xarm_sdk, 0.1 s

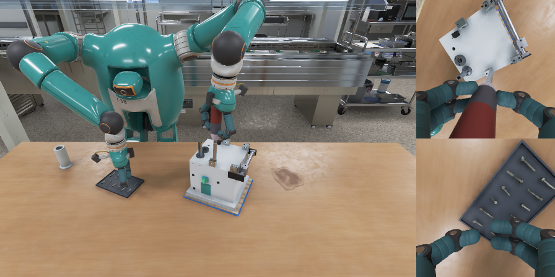R 450 31 40, 0 0 -100, -95 -30 0, 12, tips 0 -15 129, 12 14 131, -12 14 130. L 499 344 272, -12 -9 -99, 83 54 -15, 21, tips 0 20 129, 12 -17 130, -12 -20 129. Base. Camera 1057 323 607, -84 0 -54, 0 100 0
right.set_servo_cartesian([450.3, 30.8, 39.7, -179.8, 0.1, -72.3])
right.set_gripper_position(79)
right.move_thumb(0.0, -15.2, 129.2)
right.move_index(11.5, 13.7, 130.5)
right.move_middle(-11.5, 13.5, 130.4)
left.set_servo_cartesian([499.2, 344.0, 271.7, -171.4, 0.6, 123.4])
left.set_gripper_position(142)
left.move_thumb(0.0, 19.5, 128.5)
left.move_index(11.5, -17.0, 130.2)
left.move_middle(-11.5, -20.3, 129.5)
base.move(0.0, 0.0, 0.0)

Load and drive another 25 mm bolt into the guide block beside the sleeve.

right.set_servo_cartesian([450.3, 30.8, 40.0, -179.8, 0.0, -72.3])
right.set_gripper_position(81)
right.move_thumb(0.0, -15.3, 129.2)
right.move_index(11.5, 13.9, 130.7)
right.move_middle(-11.5, 13.8, 130.5)
left.set_servo_cartesian([499.0, 344.1, 270.7, -171.4, 0.4, 123.4])
left.set_gripper_position(41)
left.move_thumb(0.0, 7.7, 122.5)
left.move_index(11.5, -6.0, 124.3)
left.move_middle(-11.5, -10.2, 124.5)
base.move(0.0, 0.2, 0.0)
